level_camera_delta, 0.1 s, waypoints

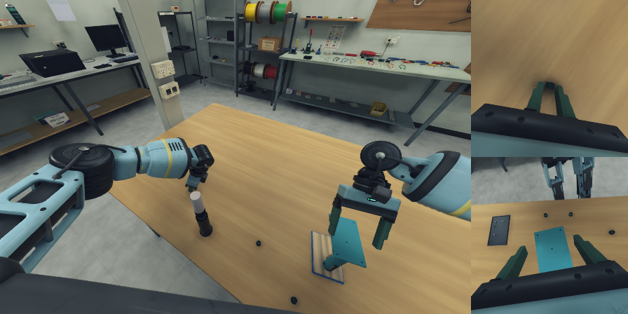R 302 421 150, -19 79 -59, -95 1 32, 92. L -198 586 422, -37 93 5, 13 0 99, 24. Base. Camera 601, 0 69 72, 100 0 0

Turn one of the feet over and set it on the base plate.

R500500500500500499500 L500500500500499500476 B500500500
